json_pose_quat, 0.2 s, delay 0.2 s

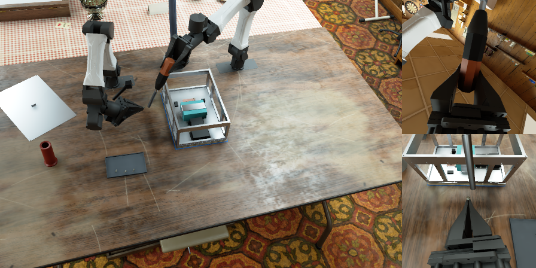R 332 -222 870, 1 81 -59, 98 10 16, 2. L 319 -121 1051, 66 -75 7, 75 64 -18, 34. Camera 1401 -410 2071, -58 25 -78, 29 95 9
{"right": {"position": [0.332, -0.222, 0.870], "rotation": [0.284, -0.572, -0.684, -0.352], "gripper": 0.002}, "left": {"position": [0.319, -0.121, 1.051], "rotation": [0.636, 0.226, 0.645, -0.360], "gripper": 0.034}}

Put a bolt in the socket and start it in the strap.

{"right": {"position": [0.347, -0.219, 0.866], "rotation": [0.286, -0.594, -0.664, -0.354], "gripper": 0.000}, "left": {"position": [0.322, -0.127, 1.044], "rotation": [0.634, 0.223, 0.646, -0.362], "gripper": 0.024}}
